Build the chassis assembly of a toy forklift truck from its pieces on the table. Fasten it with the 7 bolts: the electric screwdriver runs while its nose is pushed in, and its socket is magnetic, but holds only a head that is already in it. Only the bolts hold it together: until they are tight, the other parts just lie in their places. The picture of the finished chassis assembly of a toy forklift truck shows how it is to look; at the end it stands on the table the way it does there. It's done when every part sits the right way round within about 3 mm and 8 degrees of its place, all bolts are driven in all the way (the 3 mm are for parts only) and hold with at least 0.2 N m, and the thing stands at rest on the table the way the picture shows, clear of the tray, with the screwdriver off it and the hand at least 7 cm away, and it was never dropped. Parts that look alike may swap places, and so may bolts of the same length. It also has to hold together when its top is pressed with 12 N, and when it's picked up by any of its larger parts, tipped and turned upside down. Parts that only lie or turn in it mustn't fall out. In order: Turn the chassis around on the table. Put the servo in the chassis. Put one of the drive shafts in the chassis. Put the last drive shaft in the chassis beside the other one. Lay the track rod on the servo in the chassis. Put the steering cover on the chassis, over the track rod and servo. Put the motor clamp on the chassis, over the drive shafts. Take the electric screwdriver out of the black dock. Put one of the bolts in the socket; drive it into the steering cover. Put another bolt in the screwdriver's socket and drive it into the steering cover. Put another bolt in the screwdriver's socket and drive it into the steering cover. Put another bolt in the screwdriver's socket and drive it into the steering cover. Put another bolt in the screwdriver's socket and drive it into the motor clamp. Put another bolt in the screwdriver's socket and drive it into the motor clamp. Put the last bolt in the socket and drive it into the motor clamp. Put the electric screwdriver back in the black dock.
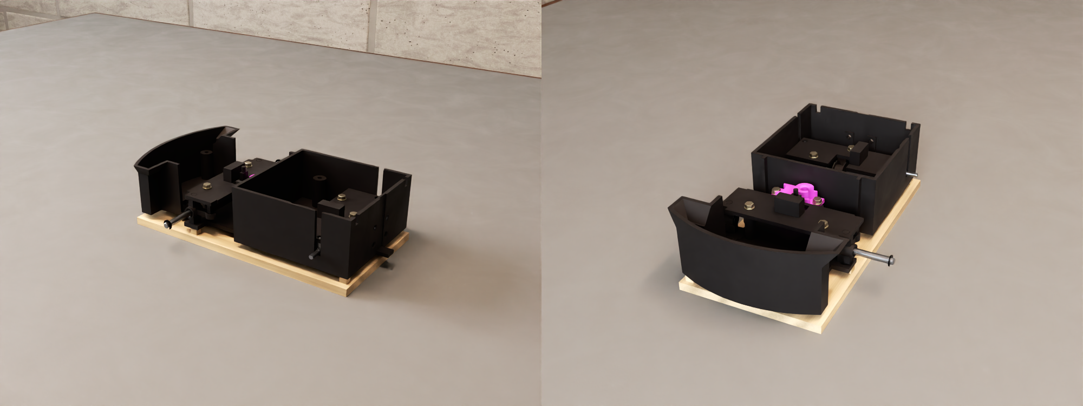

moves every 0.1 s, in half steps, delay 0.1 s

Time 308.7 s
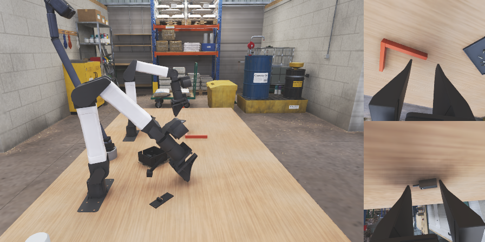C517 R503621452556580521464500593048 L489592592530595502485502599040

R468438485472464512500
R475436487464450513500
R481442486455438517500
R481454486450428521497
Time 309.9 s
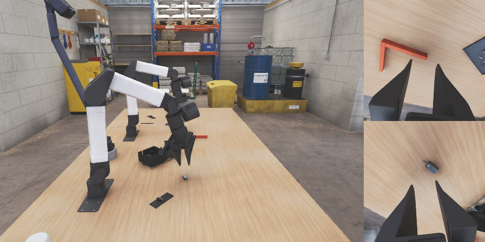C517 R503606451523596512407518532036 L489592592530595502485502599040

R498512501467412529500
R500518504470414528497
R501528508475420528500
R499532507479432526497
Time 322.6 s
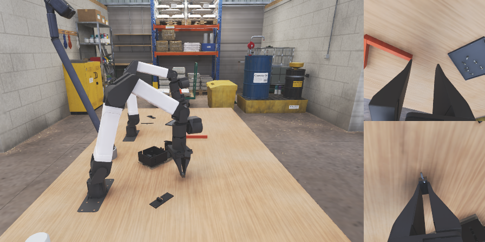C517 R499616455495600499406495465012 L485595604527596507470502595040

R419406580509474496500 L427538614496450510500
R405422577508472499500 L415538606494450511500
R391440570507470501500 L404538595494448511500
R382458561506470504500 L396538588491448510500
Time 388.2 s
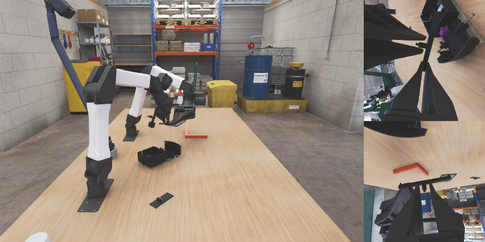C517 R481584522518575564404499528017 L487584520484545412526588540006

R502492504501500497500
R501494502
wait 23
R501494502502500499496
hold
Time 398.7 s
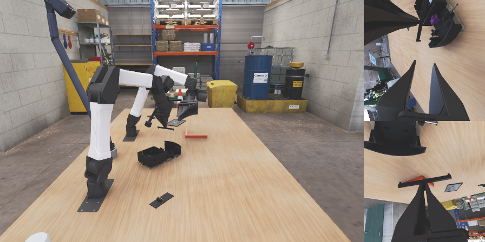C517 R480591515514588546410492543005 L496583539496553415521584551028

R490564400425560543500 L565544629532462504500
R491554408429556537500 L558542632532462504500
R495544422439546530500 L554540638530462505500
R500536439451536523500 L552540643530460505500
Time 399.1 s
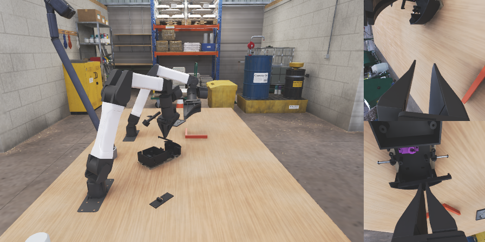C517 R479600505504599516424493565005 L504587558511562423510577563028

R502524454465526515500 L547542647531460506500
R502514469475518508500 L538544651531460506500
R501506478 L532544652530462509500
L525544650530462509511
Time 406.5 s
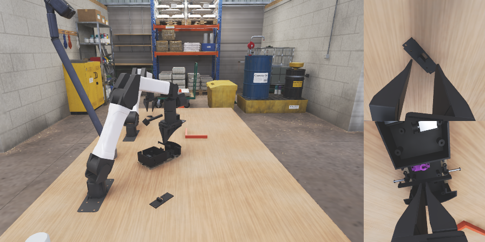C517 R479602501498600503431497573005 L431607682505599510402503519039

R494536502484500509500
R498544505483500507500
R502546506
R501542502488500503500
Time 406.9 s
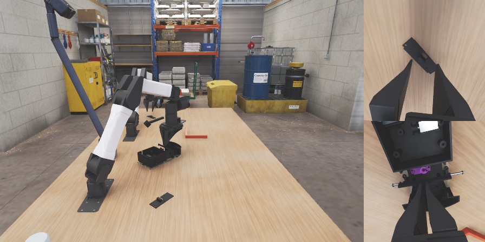C517 R478606501495600499431497572005 L431607682505599510402503519039

R501538502
R501532502
hold
hold
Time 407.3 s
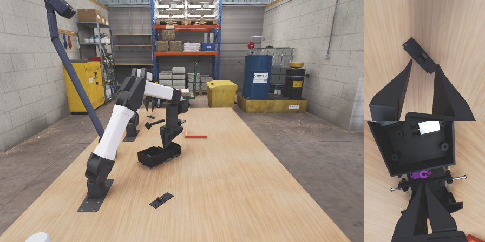C517 R478609501493600497431498572005 L431607682505599510402503519039

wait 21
R501520502
R503508507502500499500
R504500514508500499500
R503498516511500500500
R503498518
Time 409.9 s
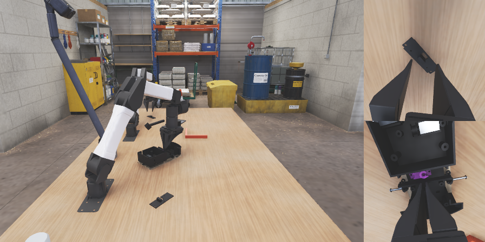C517 R478609501493600498431497572005 L431607682505599510402503519039

R503498518511500500500
hold
R501496508504500500500
R501496502502498499500
hold
hold
hold
R501496502
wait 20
R502500499500500500500
R501512497496500502500
R500522496493500505500
R498526496
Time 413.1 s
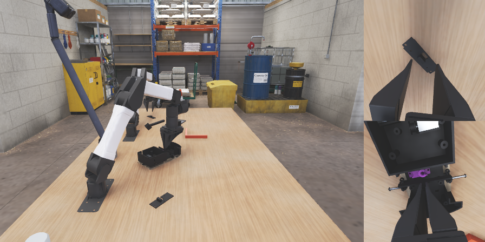C517 R479609502494600498431497572005 L431607682505599510402503519039

R498530496
R500532500493498505500
R505532507497500503500
R510532519503500503500
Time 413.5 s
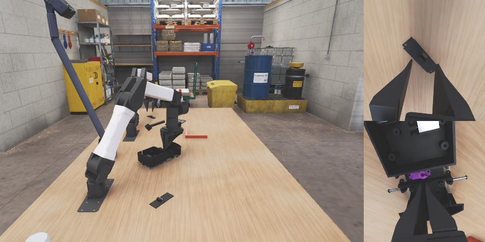C517 R479611502492600497431497572005 L431607682505599510402503519039

R514530529509500501500
R515530535513500499500
R516530537514500498500
R519528540516500497500
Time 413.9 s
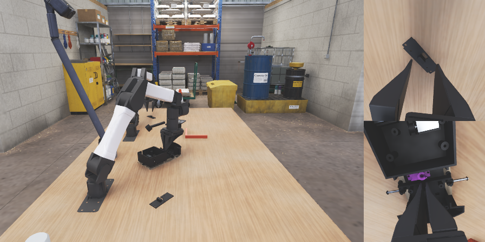C517 R479612502492600497431496573005 L431607682505599510402503519039

R520528542518500497500
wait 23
R520528542
hold
R520526542517500495500
R526514546521500487500
R531502548526502478500
R528498547527502476500
R526498541530502472500
R523498538530502472500
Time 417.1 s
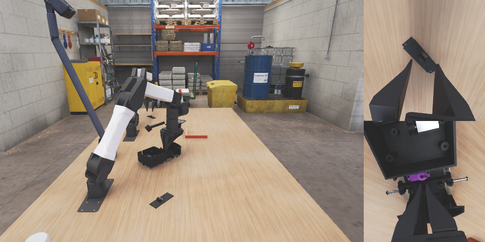C517 R478612502493600499431496572005 L431607683505599510402503519039

R521500534527502471500
R520500531525502472500
R519500529521502474500
R517498525522502475500
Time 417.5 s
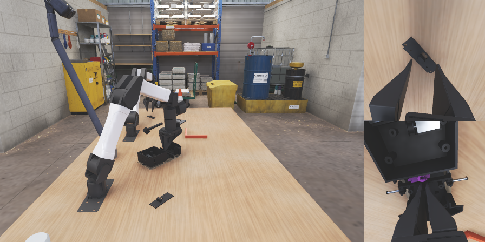C517 R478612502500600506431496572005 L431607683505599510402503519039

R513498521520502476500
R511498517518502477500
R507498512517502478500
R505498507514502481500
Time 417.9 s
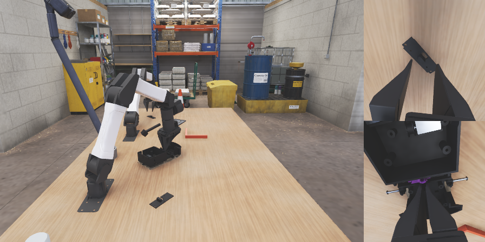C517 R478612502506599511431496572005 L431607683505599510402503519039

R502500504
R501502502
hold
R501502502503502492500
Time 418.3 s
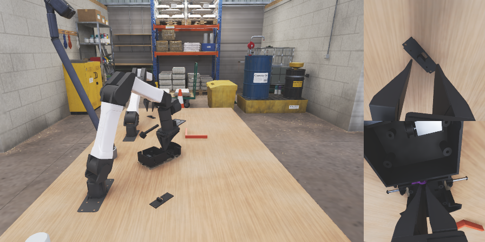C517 R478613502510598515431496572005 L431607683505599510402503519039

hold
hold
hold
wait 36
R501502502502502495514
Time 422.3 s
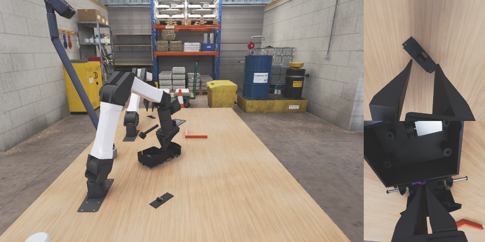C517 R478613502511598516431496572005 L431607683505599510402503519039

R501500502502502495512
R502498504501500497500
R504494505502500499500
hold
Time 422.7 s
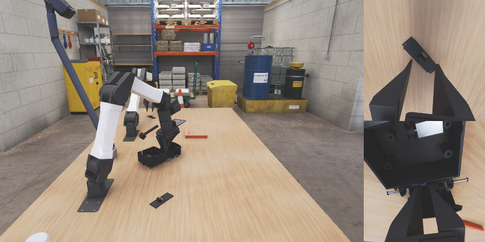C517 R478613501511598515431496572017 L431607683505599510402503519039

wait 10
R502490504
R498476501
R494462496
R492450491499500498500
R492438491
R496428495503502497500
R500422500504502494500
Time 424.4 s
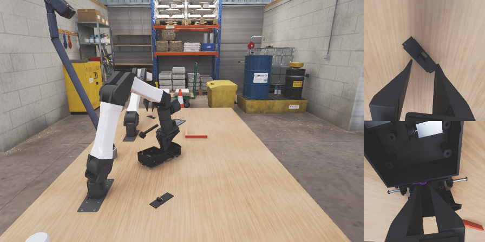C517 R478612501510598515430496572017 L431607683505599510402503518039

R503434503506502493500
hold
R498464496
hold
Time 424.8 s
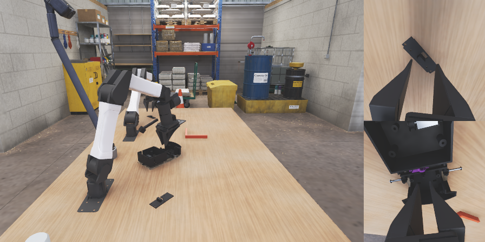C517 R478605502512598517430496572017 L431607683505599510402503518039

hold
R499472498
hold
hold
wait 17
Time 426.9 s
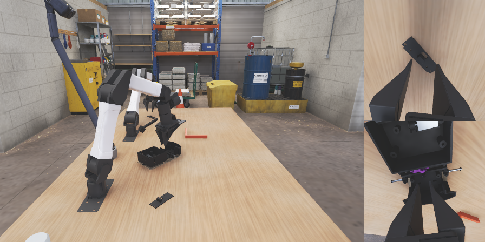C517 R478605501511598516431496572017 L431607683505599510402503518039

hold
hold
hold
hold
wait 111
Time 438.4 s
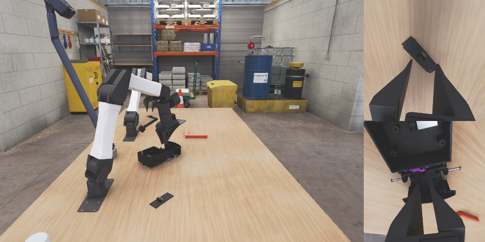C517 R478604501512598516430496572017 L430607683504599510402502518039

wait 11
R502478484500502500500 L501504513507510501500
R506480458495506504500 L510490519516532496500
R514478431494512507500 L515484526524554494497
R525470405493520509500 L514486527528570495508
R533466388495528509500 L516482528532580493497
R532470380496530510500 L519478529536584493500
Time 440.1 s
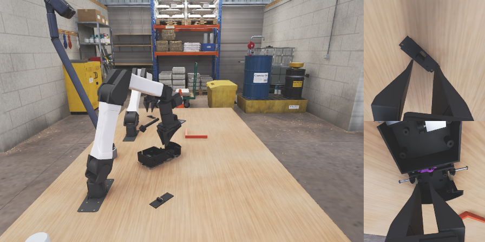C517 R481604496511599514435497576017 L431609684507599512405502532037

R524476377496532510504 L520478531537584495497
R517484376497532512500 L522482526533578497500
R509488372497534512519 L520484522529568496500
R502486371497534514500 L520484516524554496500
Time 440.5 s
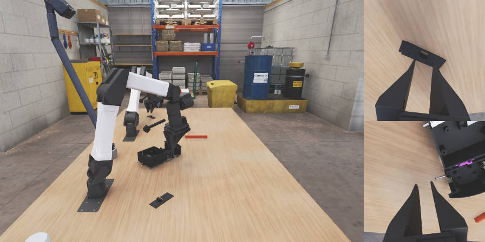C517 R489601479511599509450497587021 L431609685513597518422499562030

R495486370499536513500 L516482513520538496500
R488486370499536513500
R478492370501538513500
R468498373501538513500
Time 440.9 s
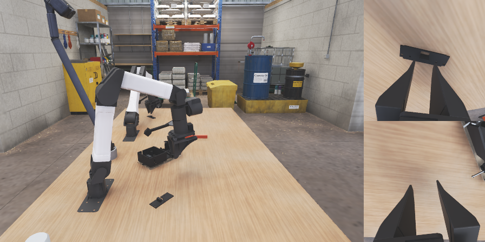C517 R492601457507600504473498596040 L432610685517596520436495576030

R465506376502540510500
R470510383504540505500 L516478506511508495500
R469516391505540502500
R462524401505540502500
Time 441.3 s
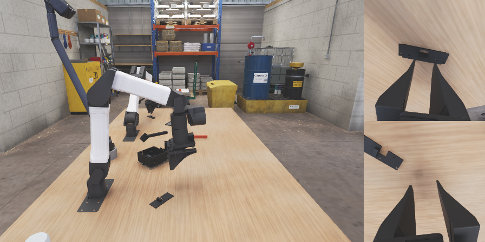C517 R489602439504600502493498600040 L432610686517596521437495577030

R459526418507534501500
R460526437506528499500
R471518458506518498500 L513476505
R486508478
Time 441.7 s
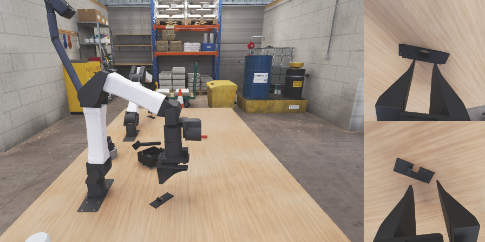C517 R482607424498600502515498599040 L432610686517596521437494578030

hold
hold
hold
hold
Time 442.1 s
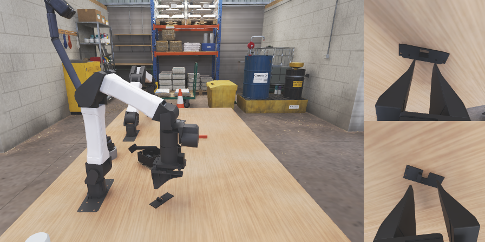C517 R479608421497600502520498598040 L432610686517596521437494578030

R505498502503500492500
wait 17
L511486506507504497500
L506514508505500502500
L502540510501496506500
L505554507499496507500
L510562502
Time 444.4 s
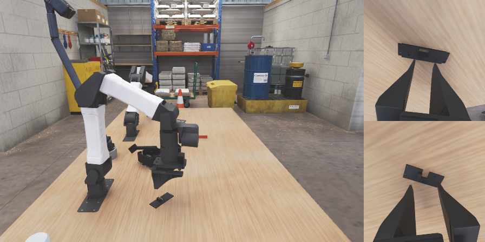C517 R480608421498600502520498598040 L432611686517596522437493578030

L508566499494498507500
L507562497493498505500
L504550498
hold
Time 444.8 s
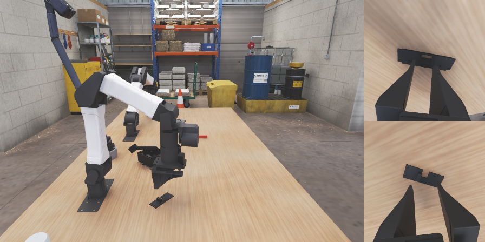C517 R480608421498600502520498598040 L434617686516597521437494578030

L500530500
hold
hold
hold
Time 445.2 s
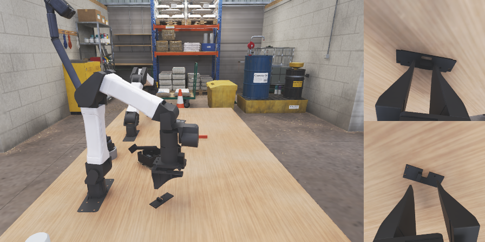C517 R480608421498600502520498598040 L434617687516596522437493578030

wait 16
L498522496495498504496
L500510500499498503500
L499498503500500500496
L499498503502500499500
